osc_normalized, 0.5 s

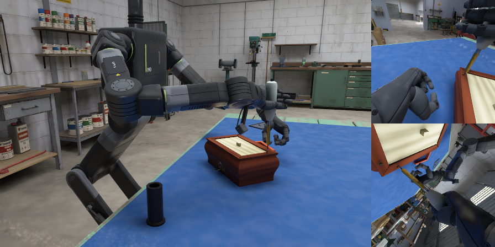R 620 -137 247, 90 42 -11, -43 88 -20, 0, tips 18 66 116, 20 79 126, 5 43 122, -12 60 120, -28 86 110. L 577 -42 75, -17 -64 -75, -97 26 0, 2, tips 17 -34 106, 18 -59 107, 6 -44 74, -10 -40 66, -22 -39 59. Base. Camera 630 -1067 401, -35 91 -24, 93 36 -1

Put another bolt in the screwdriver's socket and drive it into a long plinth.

[0.000, 0.000, 0.000, 0.000, 0.000, 0.000, 1.00, 0.000, 0.000, 0.000, 0.000, 0.000, 0.000, 0.000, 0.000, 0.000, 0.000, 0.000, 0.000, 0.000, 0.000, 0.000, 0.000, 0.000, 0.000, 0.000, 0.000, 0.000, 0.96, 0.000, 0.000, 0.000, 0.000, 0.000, 0.000, 0.000, 0.000, 0.000, 0.000, 0.000, 0.000, 0.000, 0.000, 0.000, 0.000, 0.000, 0.000]
